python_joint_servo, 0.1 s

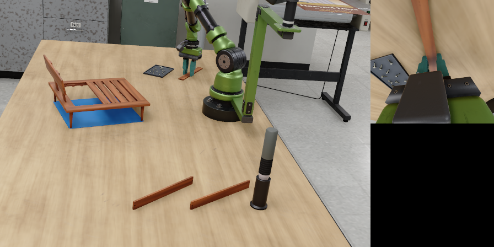R joints 48 47 -43 98 24 60 -2, 86 -439 14, -1 0 -100, -85 53 1, 23. Camera 432 1802 748, -14 -90 -40, -99 11 10
arm.servo_j([0.835, 0.827, -0.745, 1.712, 0.416, 1.041, -0.027])
arm.gripper.move(0.023)

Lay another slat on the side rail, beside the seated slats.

arm.servo_j([0.823, 0.802, -0.759, 1.713, 0.388, 1.066, -0.025])
arm.gripper.move(0.000)
